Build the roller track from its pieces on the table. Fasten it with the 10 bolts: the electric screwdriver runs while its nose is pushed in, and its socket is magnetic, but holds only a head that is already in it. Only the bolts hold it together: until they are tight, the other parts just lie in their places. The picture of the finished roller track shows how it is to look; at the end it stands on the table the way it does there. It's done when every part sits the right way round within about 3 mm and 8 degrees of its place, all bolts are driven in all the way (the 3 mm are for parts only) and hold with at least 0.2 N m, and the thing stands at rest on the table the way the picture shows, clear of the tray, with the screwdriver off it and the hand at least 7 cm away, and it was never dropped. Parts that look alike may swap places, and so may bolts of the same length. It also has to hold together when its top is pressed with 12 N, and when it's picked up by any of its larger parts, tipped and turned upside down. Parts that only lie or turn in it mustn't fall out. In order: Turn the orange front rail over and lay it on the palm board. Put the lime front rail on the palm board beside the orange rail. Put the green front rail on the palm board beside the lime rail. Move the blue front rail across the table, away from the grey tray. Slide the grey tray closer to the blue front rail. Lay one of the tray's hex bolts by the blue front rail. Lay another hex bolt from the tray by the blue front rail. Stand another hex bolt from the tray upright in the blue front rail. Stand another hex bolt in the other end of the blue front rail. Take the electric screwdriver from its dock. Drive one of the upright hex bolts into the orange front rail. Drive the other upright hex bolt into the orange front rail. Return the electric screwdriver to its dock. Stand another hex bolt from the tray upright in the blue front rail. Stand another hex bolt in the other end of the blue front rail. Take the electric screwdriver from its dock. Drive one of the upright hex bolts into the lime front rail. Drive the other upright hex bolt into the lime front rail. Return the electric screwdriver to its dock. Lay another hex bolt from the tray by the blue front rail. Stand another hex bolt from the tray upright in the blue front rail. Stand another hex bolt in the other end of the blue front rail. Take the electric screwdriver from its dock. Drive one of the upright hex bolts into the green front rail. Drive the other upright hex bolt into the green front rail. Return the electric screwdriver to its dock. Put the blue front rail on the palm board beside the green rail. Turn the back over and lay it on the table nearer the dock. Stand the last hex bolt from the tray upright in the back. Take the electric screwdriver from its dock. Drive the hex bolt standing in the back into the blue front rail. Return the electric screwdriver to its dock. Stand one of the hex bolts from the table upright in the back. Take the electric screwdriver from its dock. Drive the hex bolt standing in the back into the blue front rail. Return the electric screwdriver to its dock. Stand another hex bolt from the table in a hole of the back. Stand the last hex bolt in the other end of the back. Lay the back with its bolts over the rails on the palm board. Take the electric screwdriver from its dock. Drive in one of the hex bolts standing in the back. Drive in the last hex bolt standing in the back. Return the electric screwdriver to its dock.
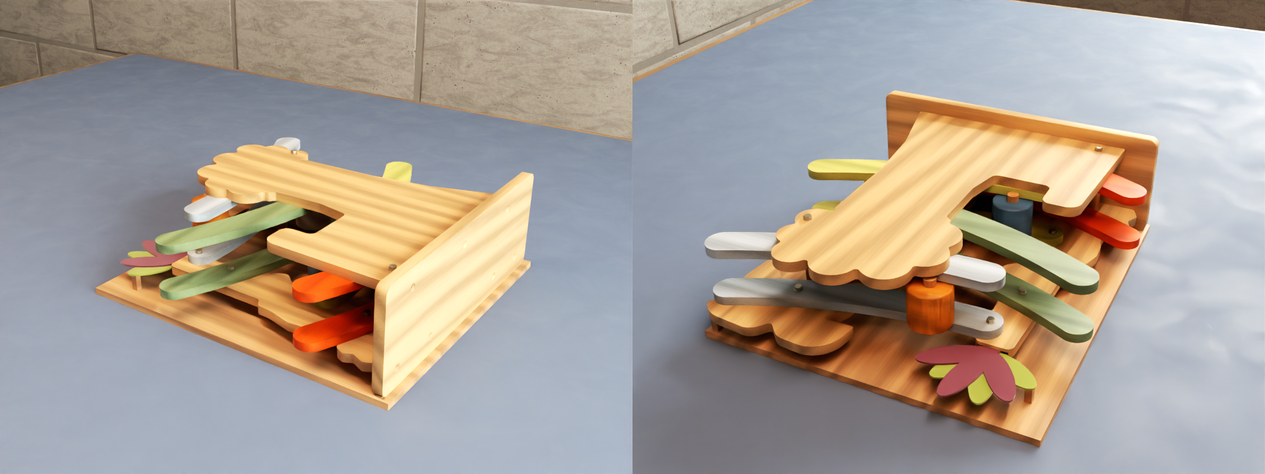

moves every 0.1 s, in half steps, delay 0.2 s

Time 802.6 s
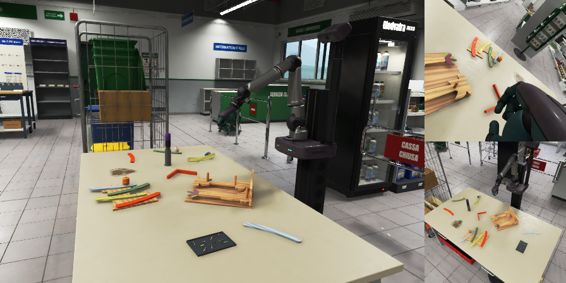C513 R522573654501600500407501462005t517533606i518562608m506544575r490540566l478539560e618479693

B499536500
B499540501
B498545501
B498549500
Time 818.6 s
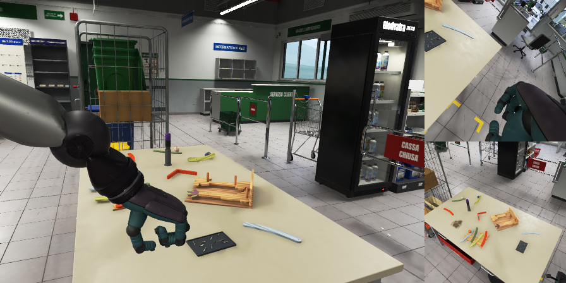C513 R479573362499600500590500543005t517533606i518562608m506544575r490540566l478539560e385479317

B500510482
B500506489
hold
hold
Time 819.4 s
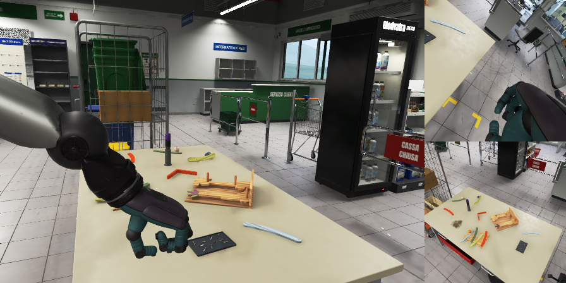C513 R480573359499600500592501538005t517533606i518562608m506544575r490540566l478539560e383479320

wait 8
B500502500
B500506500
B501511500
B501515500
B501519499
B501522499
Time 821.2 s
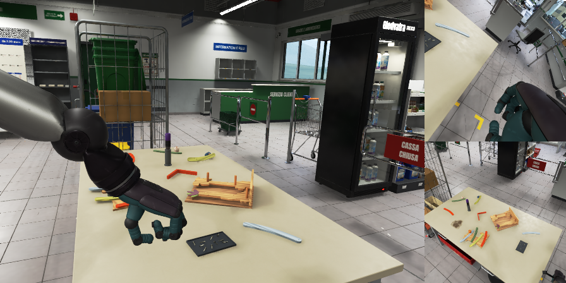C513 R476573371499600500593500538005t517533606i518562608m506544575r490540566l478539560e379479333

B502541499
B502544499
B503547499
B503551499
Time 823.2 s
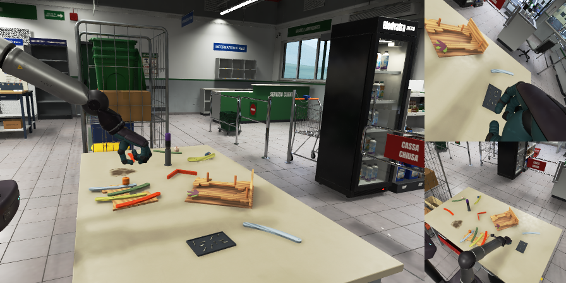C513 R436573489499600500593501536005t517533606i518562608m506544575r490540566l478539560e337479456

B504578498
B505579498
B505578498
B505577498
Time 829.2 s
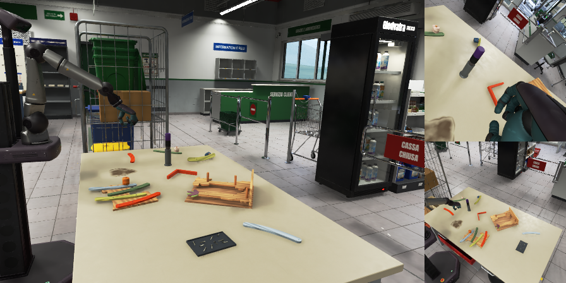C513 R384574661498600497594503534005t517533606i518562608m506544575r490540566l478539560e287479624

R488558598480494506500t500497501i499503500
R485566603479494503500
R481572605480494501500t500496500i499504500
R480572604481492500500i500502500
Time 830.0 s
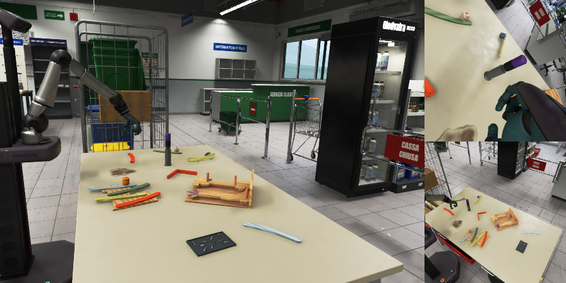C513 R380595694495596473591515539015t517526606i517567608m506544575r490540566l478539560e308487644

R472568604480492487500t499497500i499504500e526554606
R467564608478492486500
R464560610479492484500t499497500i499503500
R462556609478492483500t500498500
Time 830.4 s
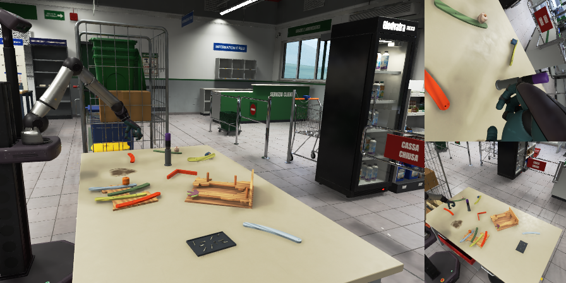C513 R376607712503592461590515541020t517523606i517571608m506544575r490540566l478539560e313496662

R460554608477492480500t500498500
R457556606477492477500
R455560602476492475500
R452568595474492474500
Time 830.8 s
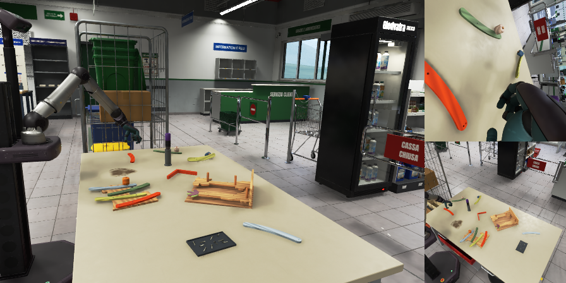C513 R370616730514585449590511543023t516521606i516573608m506544575r490540566l478539560e312509681

R456572586475492472500
R463574574477494473500
R473566559480496475500
R481556540484496480500e477600550
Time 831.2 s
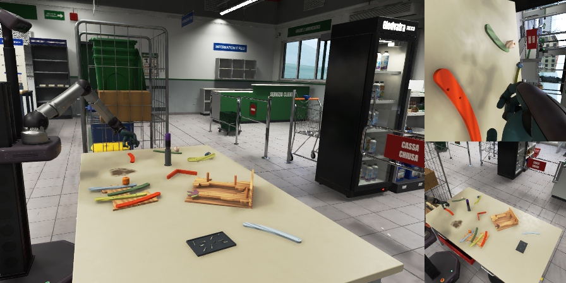C513 R364628746529573438589504546023t516520606i516573608m506544575r490540566l478539560e304528700

R487542523490498486500
R492528512493498493500
R496516502
R497506501
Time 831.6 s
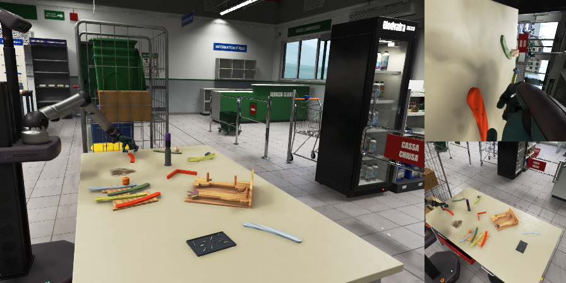C513 R361636751536565433588499547023t516520606i516573608m506544575r490540566l478539560e301542706

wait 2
R499498497
hold
R499498497501500498500
hold
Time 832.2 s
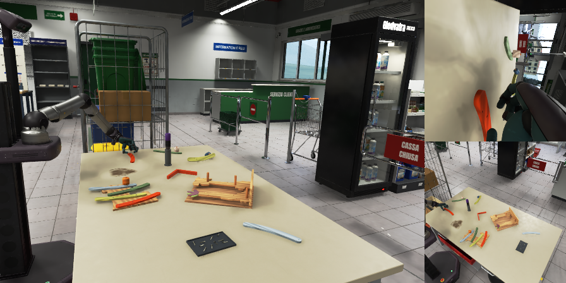C513 R361637752537564432588500547023t516520606i516573608m506544575r490540566l478539560e301544707

hold
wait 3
R498500499
R497504501
R496512502
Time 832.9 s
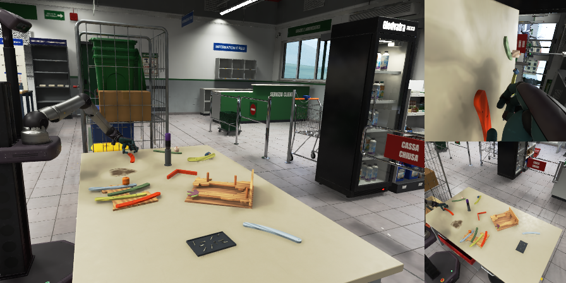C513 R361637752537564433588499547023t516520606i516573608m506544575r490540566l478539560e301544707

R496520502
R497524501
R498520499
R501512498
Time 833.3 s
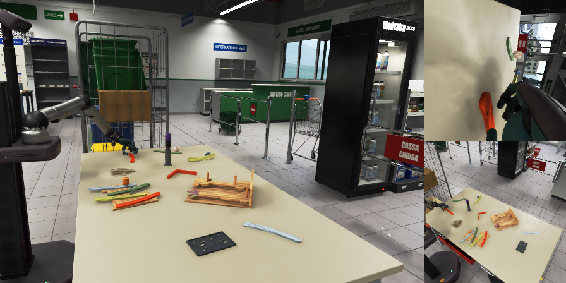C513 R361641752537564433588499547023t516520606i516573608m506544575r490540566l478539560e301547708

hold
hold
R499500497t500501500i500498499
Rt500502500m500500499
Rt501506499i501494498m500500497r500501498l501500498
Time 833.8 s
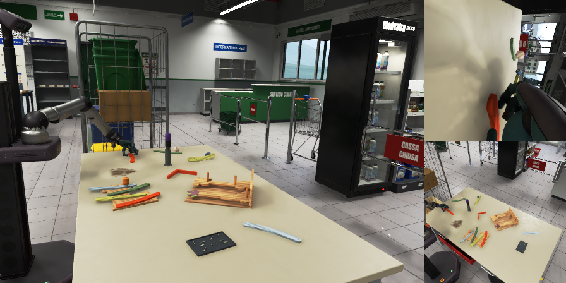C513 R361642753537564433588499547023t516520606i517573608m506544575r490540566l478539560e301548708

Rt502510498i502491497r500500497l501500497
Rt502511497i502490496m500500497
Rt501509498i501492498m500500497r500500497l501500497
Rt501508498m500500497r500500497
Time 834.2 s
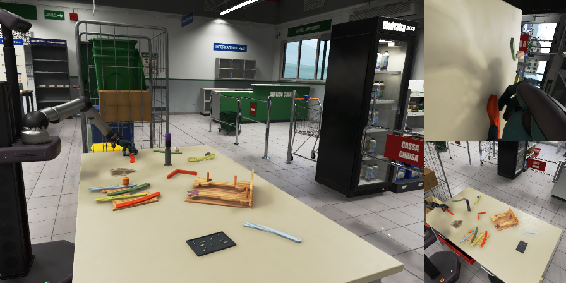C513 R361642753537564433588499547013t516527605i518566605m506544572r490540564l479539557e301548708

Ri501492498m500500497l500500498
Rt502509497i502491497m500500497r500500497l500500498
Rt502510497i502490497m500500497l500500498
Ri502489496m500500497r500501497l500501498
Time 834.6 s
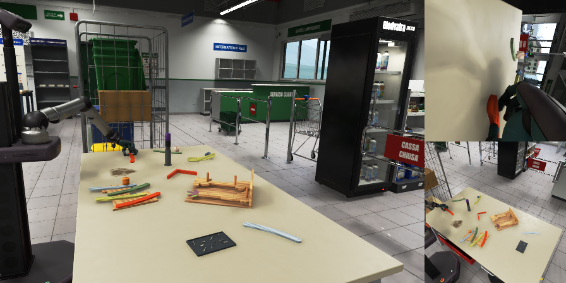C513 R361642753537564433588499547012t516528606i518566607m506544568r490540560l479539554e301548708

R499498497m500500497l500501498
R499498497m500500497
R499492497m500501498r500501499l500501499
R499484497t501511496l500501499
R499476497
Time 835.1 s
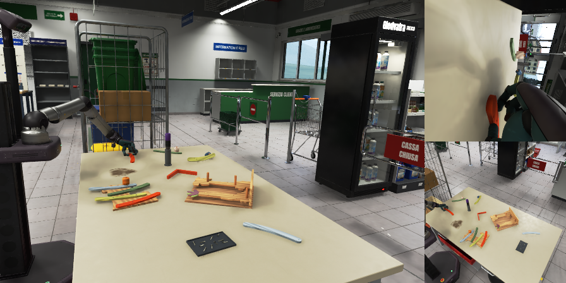C513 R361642753537564433588499547012t517528606i518565607m506544563r490541557l478541552e301548708

R499472497r499501499
R498474499
R500478500r500501499
Rr500501499
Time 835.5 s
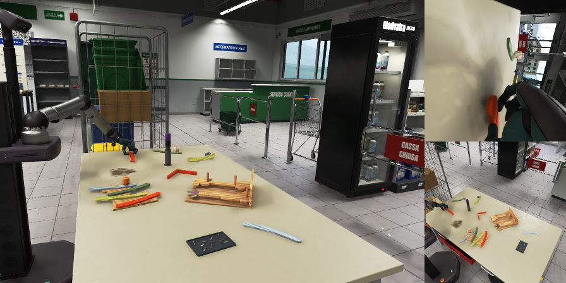C513 R361639753537564433588499547012t517528607i518565607m506545563r490542556l478541551e300545707

R499494497
hold
hold
hold
hold
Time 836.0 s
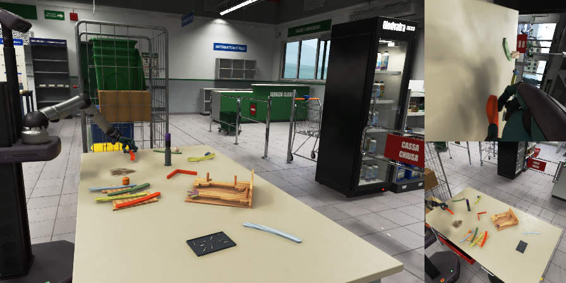C513 R361637753537564433588499547012t517528607i518565607m506545563r490543556l478541551e300544707

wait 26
Rt500511495
hold
hold
hold
R498490499
R499478497
R497456498
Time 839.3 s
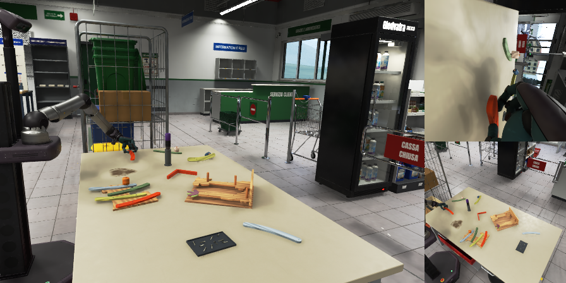C513 R361637753537564433588499547012t517528607i518565607m506545563r490543556l478541551e300544707

R495434497
R497412498
R500396500
R504394498
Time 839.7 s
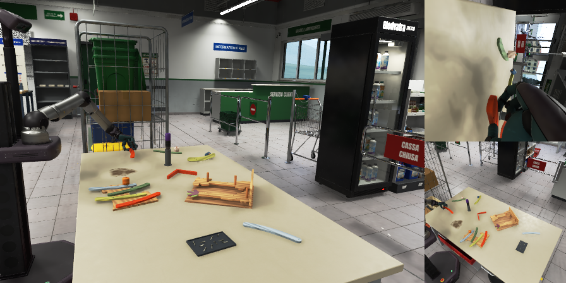C513 R361629753537564433588499547012t517528607i518565607m506545563r490543556l478541551e299537705

R503400495e501444472
R502420494
R498444496
R497468498
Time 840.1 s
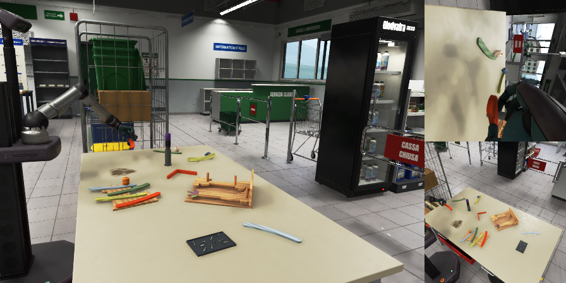C513 R361614753537564433588499547012t517528607i518565607m506545563r490543556l478541551e299528702

R498484499
hold
hold
hold
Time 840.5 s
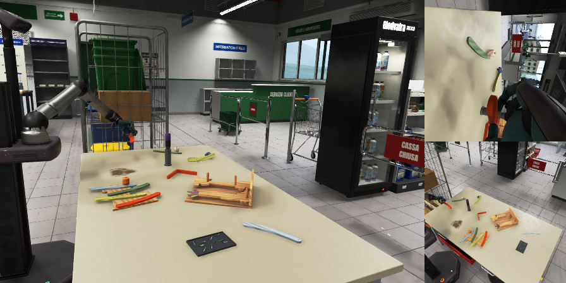C513 R361607753537564433588499547012t517528607i518565607m506545563r490543556l478541551e299524699

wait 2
B500498500
B500494500
B499489500
B499485500
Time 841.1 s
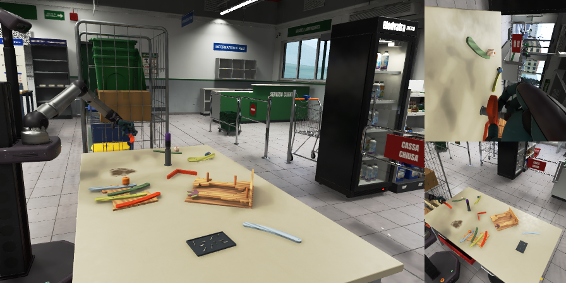C513 R361607752537564433588499547012t517528607i518565607m506545563r490543556l478541551e299524698

B499481500
B499476501
B499472501
B499468501
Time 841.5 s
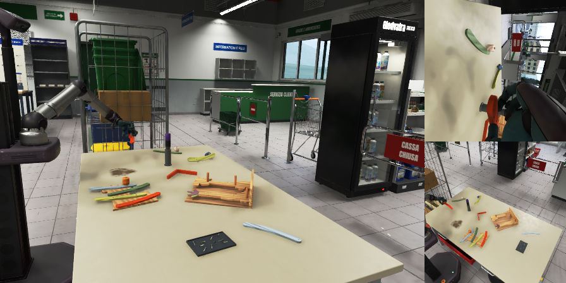C513 R364607745537564433588499547012t517528607i518565607m506545563r490543556l478541551e301524691

B498464500
B498460500
B498457501
B498453501
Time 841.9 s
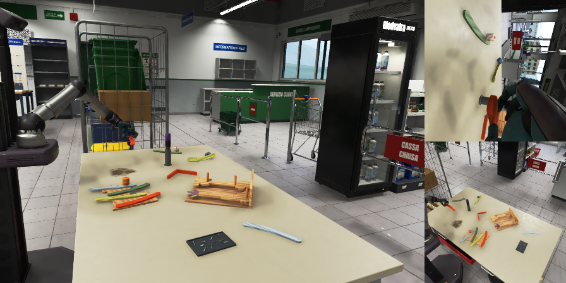C513 R368607730537564433588499547012t517528607i518565607m506545563r490543556l478541551e306524677

B498450501
B497446501
B497443501
Rt500510496 B497440501
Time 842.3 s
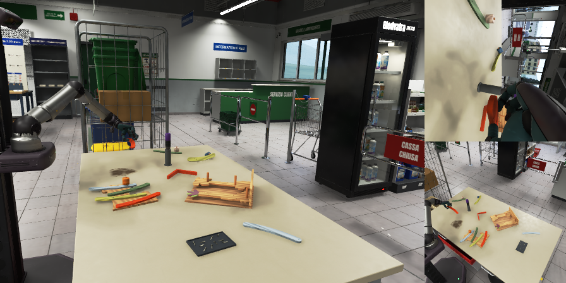C513 R373607711537564433588499548012t517528607i518565607m506545563r490543556l478541551e311524657

B497437501
B497435501
B497433501
B497430501
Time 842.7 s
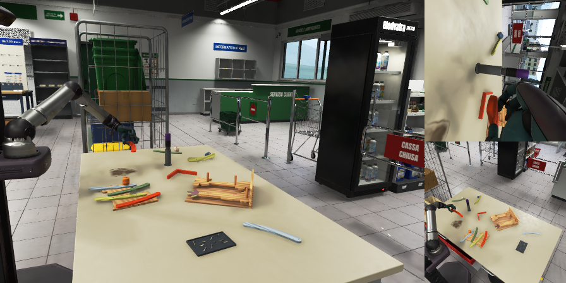C513 R381607686537564433588499548012t517528607i518565607m506545563r490543556l478541551e319524632

B497428501
B497427501
B497426502
B496424502
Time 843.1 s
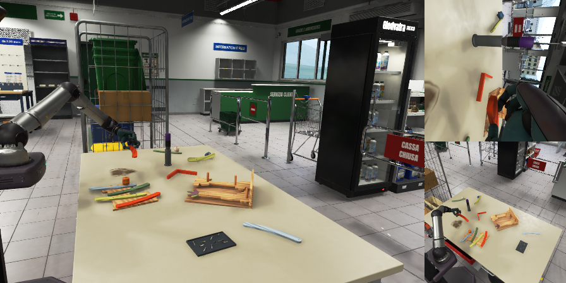C513 R389607657538564433588499548012t517528607i518565607m506545563r490543556l478541551e328524603

B496423501
B496422501
B497422501
B497422502
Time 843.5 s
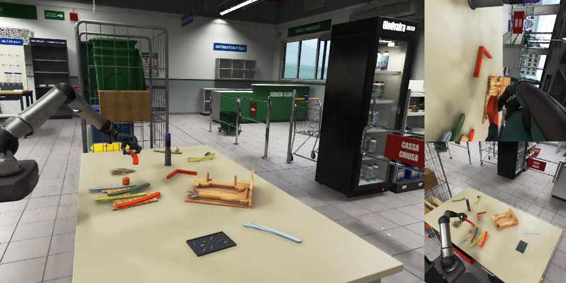C513 R398607627538564433587499549012t517528607i518565607m506545563r490543556l478541551e337524573

B496422501
B496422501
B496423501
B497424502
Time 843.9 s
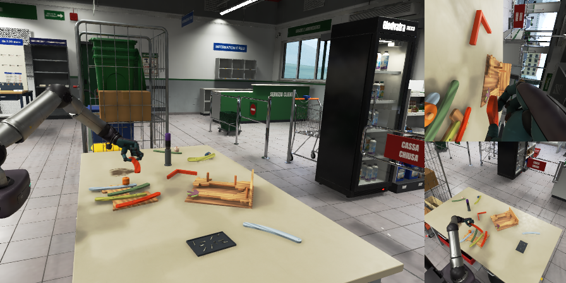C513 R408607596538564433587499549012t517528607i518565607m506545563r490543556l478541551e347524541

Rt501510496 B497425502
B497426501
B497428501
B497429501
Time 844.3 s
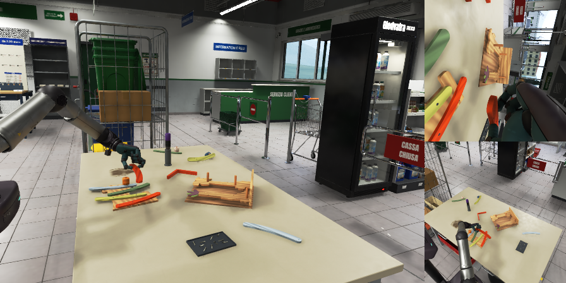C513 R417607566538564434587499549012t517528607i518565607m506545563r490543556l478541551e356524511

B497431501
B496434501
B497437501
B497439501
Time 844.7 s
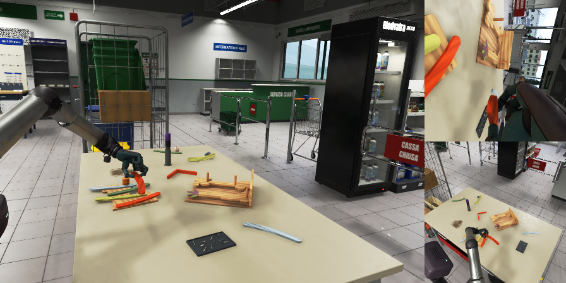C513 R426607538539564434587499550012t517528607i518565607m506545563r490543556l478541551e365524483

B497441501
B497444501
B498448501
B498452501
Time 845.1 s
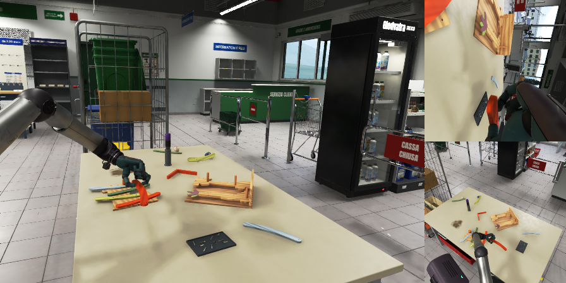C513 R433607515539564434587499550012t517528607i518565607m506545563r490543556l478541551e373524460

B498455501
B498458501
B498462501
B498466500
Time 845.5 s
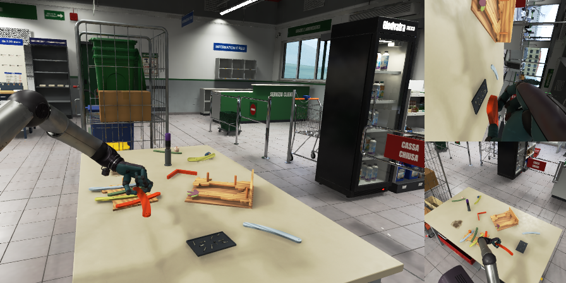C513 R439607497539564434587499550012t517528607i518565607m506545563r490543556l478541551e379524442

B499471500
B499475500
B499479501
B499483501
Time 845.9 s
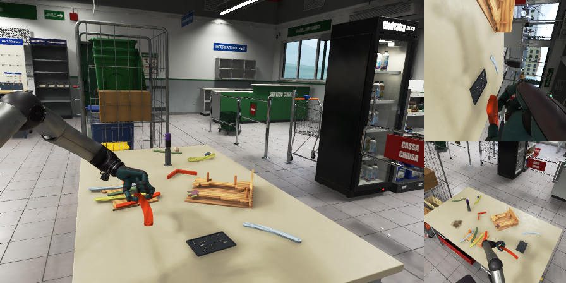C513 R443607485539564434587499550012t517528607i518565607m506545563r490543556l478541551e383524429

B500487500
B500492500
B500496500
B500498503
